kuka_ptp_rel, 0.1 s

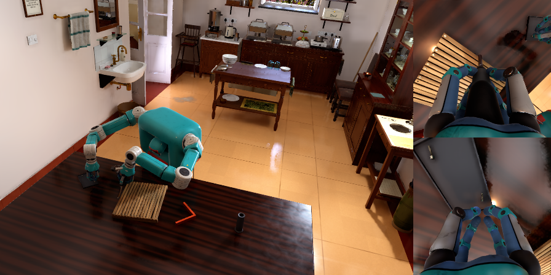R joints 69 33 -51 84 70 -101 -45, 518 -139 808, 0 1 -100, -23 97 1, 12, tips 0 -13 123, 13 0 123, 0 13 123, -12 0 123. L joints 75 54 -49 108 -92 87 9, 480 145 935, 16 -30 -94, 49 -81 33, 22, tips 0 19 122, 20 0 122, 0 -17 122, -15 0 122. Torso joints 341. Base. Camera 1261 1415 2069, -66 -57 -49, -69 72 8

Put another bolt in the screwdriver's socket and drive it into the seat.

R: PTP_REL {A1 -0.01, A2 0.00, A3 0.00, A4 -0.05, A5 0.00, A6 0.02, A7 -0.04}
R: GRIP(12.5)
L: PTP_REL {A1 -0.02, A2 2.05, A3 0.08, A4 -0.58, A5 1.28, A6 1.94, A7 3.81}
L: GRIP(7.0)
L: SET_index({index_x 0.0, index_y 0.0, index_z -1.0})
